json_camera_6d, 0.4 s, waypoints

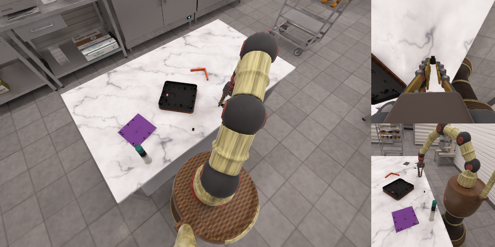R 263 -137 1133, -19 54 82, 79 58 -20, 15. Base. Camera 983, 0 -48 -88
{"arm": {"position": [0.263, -0.137, 1.133], "rotation": [0.590, -0.609, 0.531, 0.786, 0.584, -0.203], "gripper": 0.015}, "base": [0.000, 0.000, 0.000]}

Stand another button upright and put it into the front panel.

{"arm": {"position": [0.221, -0.137, 1.123], "rotation": [0.615, -0.240, 0.751, 0.570, 0.794, -0.213], "gripper": 0.009}, "base": [0.000, 0.000, 0.000]}
